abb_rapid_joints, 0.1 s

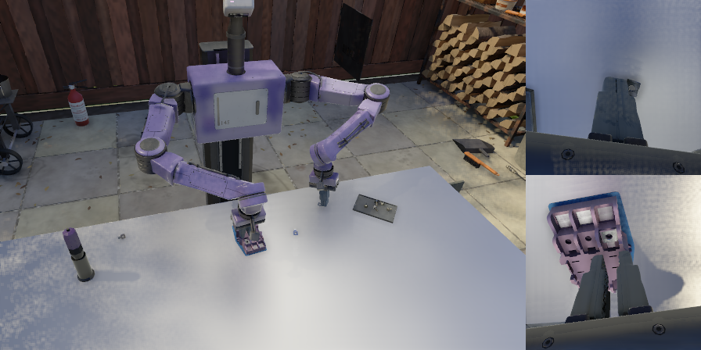R joints 83 23 92 76 -44 -119 -92, 518 -84 61, -26 -1 -97, 10 -99 -2, 14. L joints 95 64 70 127 43 95 -5, 420 243 30, 13 12 -98, -66 -73 -18, 0. Torso joints 662. Base. Camera 1320 -309 958, -74 25 -62, 29 96 4
T_ROB_R: MoveAbsJ [82.6,23.0,91.8,75.8,-44.4,-118.9,-92.5], vmax, fine, tool0;
T_ROB_R: g_MoveTo 13.8;
T_ROB_L: MoveAbsJ [95.0,63.7,69.5,126.7,43.4,94.7,-4.9], vmax, fine, tool0;
T_ROB_L: g_MoveTo 0.0;
Set_torso [662.1];
Set_base [0.0,0.0,0.0];

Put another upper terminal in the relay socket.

T_ROB_R: MoveAbsJ [81.3,27.0,96.8,82.3,-46.6,-115.7,-96.4], vmax, fine, tool0;
T_ROB_R: g_MoveTo 17.8;
T_ROB_L: MoveAbsJ [94.0,65.7,74.7,124.2,55.4,90.8,-6.8], vmax, fine, tool0;
Set_torso [663.0];
